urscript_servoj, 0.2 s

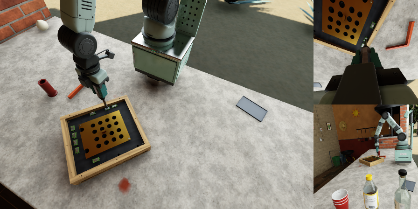R joints 10 30 -1 126 1 25 -11, 375 -104 178, 0 0 -100, -2 -100 0, 29. Camera 604 231 644, -51 -19 -84, -44 89 6
servoj([0.1746, 0.5149, -0.0233, 2.1949, 0.0256, 0.4317, -0.1891])
rq_move(176)

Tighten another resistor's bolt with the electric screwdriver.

servoj([0.1780, 0.5172, -0.0207, 2.1955, 0.0278, 0.4288, -0.1918])
rq_move(255)
